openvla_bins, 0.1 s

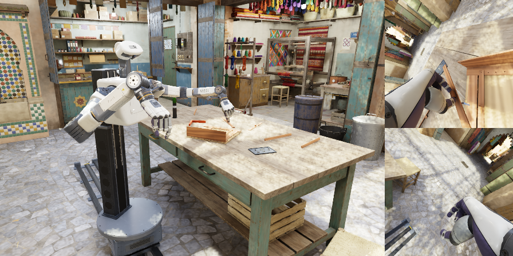R -118 24 1014, 1 96 28, 78 17 -61, 21, tips 15 22 125, 15 72 125, 7 43 75, -10 40 66, -21 39 59. L 254 -59 1874, 24 92 31, -18 -27 95, 5, tips 15 -33 124, 15 -61 125, 7 -45 64, -10 -43 57, -22 -42 52. Base. Camera 609, -1 -96 -28

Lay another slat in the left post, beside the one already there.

128 128 128 128 128 128 55 128 128 128 128 128 128 128 128 128 128 128 128 128 128 128 125 127 132 128 141 132 0 128 128 128 128 128 128 128 128 128 128 128 128 128 128 128 128 128 128
